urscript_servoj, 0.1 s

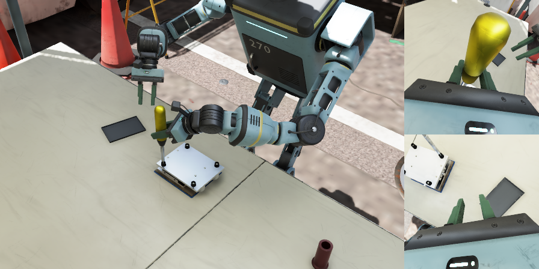R joints 50 47 -21 121 -123 82 5, 510 -256 143, 47 33 -82, 57 -82 -1, 35. L joints 80 12 -48 77 -107 55 -30, 632 -64 192, 31 -81 -50, -94 -35 -1, 35. Torso joints 419. Base. Camera 1340 746 1136, -56 -49 -67, -66 75 0
servoj([0.8713, 0.8246, -0.3649, 2.1101, -2.1551, 1.4231, 0.0932]) # right
rq_move(174) # right
servoj([1.3987, 0.2032, -0.8382, 1.3465, -1.8731, 0.9536, -0.5182]) # left
rq_move(175) # left
set_torso([0.419])
set_base([0.000, 0.000, 0.0000])

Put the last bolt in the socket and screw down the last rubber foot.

servoj([0.8732, 0.8242, -0.3650, 2.1092, -2.1543, 1.4242, 0.0931]) # right
servoj([1.3935, 0.2005, -0.8398, 1.3339, -1.8667, 0.9508, -0.5293]) # left
rq_move(196) # left
set_base([0.000, 0.000, -0.0001])
